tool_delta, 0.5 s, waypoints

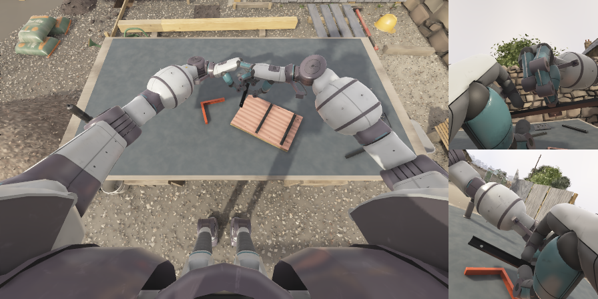R 90 542 491, -55 84 3, -79 -53 32, 1, tips 24 43 133, 27 71 135, 9 56 79. L 112 550 535, 78 48 -41, -59 78 -21, 11, tips 24 -36 134, 26 -81 135, 8 -56 87. Base. Head 0 68. Camera 724, 0 93 38, 100 0 0

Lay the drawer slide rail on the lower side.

R500500500500500500499t501505498i501496498m500499501 L500500491500500500499t500501500i500501500m500501506 B500500500
